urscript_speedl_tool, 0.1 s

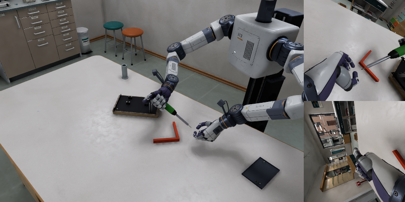R 32 607 842, 8 -48 -88, -68 62 -39, 0, tips 54 100 78, 22 34 62, 5 29 63, -11 30 68, -28 41 74. L 213 788 835, -60 54 59, 49 -33 81, 5, tips 17 -33 106, 18 -62 108, 7 -44 74, -10 -41 66, -22 -39 59. Base. Camera 856, 0 59 81, 100 0 0

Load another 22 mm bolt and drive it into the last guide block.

speedl(in_tool([0.102, -0.082, -0.105, 0.31, -0.49, -0.41]), a=5) # right
rq_move(255) # right
set_thumb([0.000, 0.000, 0.000]) # right
set_index([0.000, 0.000, 0.000]) # right
set_middle([0.000, 0.000, 0.000]) # right
set_ring([0.000, 0.000, 0.000]) # right
set_little([0.000, 0.000, 0.000]) # right
speedl(in_tool([0.058, -0.088, -0.025, 0.22, 0.48, -0.63]), a=5) # left
rq_move(242) # left
set_thumb([0.000, 0.000, 0.000]) # left
set_index([0.000, 0.000, 0.000]) # left
set_middle([0.000, 0.000, 0.000]) # left
set_ring([0.000, 0.000, 0.000]) # left
set_little([0.000, 0.000, 0.000]) # left
set_base([0.000, 0.000, 0.00])
